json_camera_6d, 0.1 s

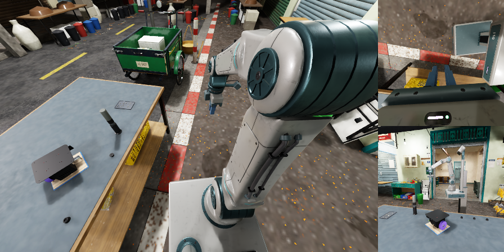R 115 -80 638, 0 62 78, 7 78 -62, 18. Base. Camera 752, 0 -62 -78
{"arm": {"position": [0.115, -0.080, 0.638], "rotation": [0.998, -0.056, 0.042, 0.070, 0.779, -0.624], "gripper": 0.018}, "base": [0.000, 0.000, 0.000]}

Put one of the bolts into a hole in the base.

{"arm": {"position": [0.106, -0.080, 0.638], "rotation": [0.996, -0.070, 0.053, 0.088, 0.777, -0.623], "gripper": 0.018}, "base": [0.000, 0.000, -0.003]}
